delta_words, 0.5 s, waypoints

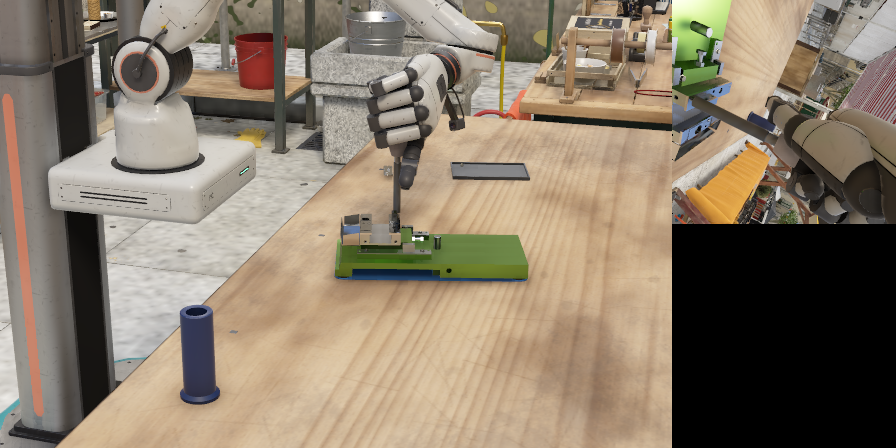R 18 458 1651, -93 28 -22, 24 3 -97, 0, tips 94 135 112, 31 52 95, 8 51 81, -16 50 76, -40 58 88. Base. Camera 1415, 0 34 94, 100 0 0

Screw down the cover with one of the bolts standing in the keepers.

R down 3 away 1 tipaway 0t498501501i500501497m500502498r500501498l500501499 B500500500
